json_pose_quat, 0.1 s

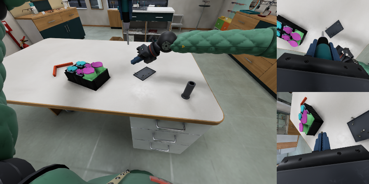R 669 99 146, 14 78 -60, 56 -57 -60, 2. L 779 147 341, 0 0 -100, 1 -100 0, 36. Base. Camera 143 9 446, 69 8 -72, 12 -99 0
{"right": {"position": [0.669, 0.099, 0.146], "rotation": [0.402, -0.864, -0.235, -0.192], "gripper": 0.002}, "left": {"position": [0.779, 0.147, 0.341], "rotation": [0.002, 1.000, 0.006, 0.001], "gripper": 0.036}, "base": [0.000, 0.000, 0.000]}

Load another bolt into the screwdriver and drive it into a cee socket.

{"right": {"position": [0.696, 0.102, 0.153], "rotation": [0.428, -0.812, -0.305, -0.255], "gripper": 0.003}, "left": {"position": [0.781, 0.146, 0.339], "rotation": [0.003, 1.000, 0.006, 0.002], "gripper": 0.030}}
